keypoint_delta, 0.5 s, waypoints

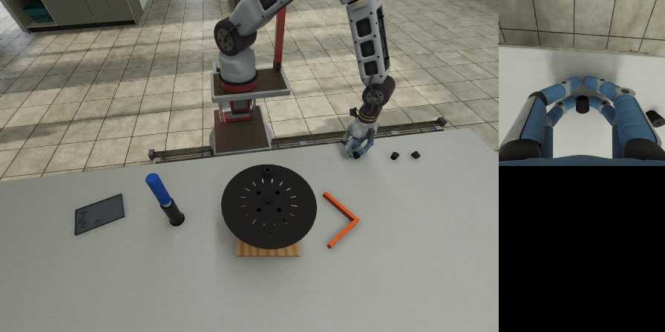R 382 657 588, 1 100 -4, 98 0 21, 3, tips 18 -9 145, 18 9 144, -18 17 146, -18 -16 146. Base. Camera 672, -2 78 62, 100 3 0

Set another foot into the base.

R500480500504500501496500499t500500500i500500500m500492498r500507498 B500500500
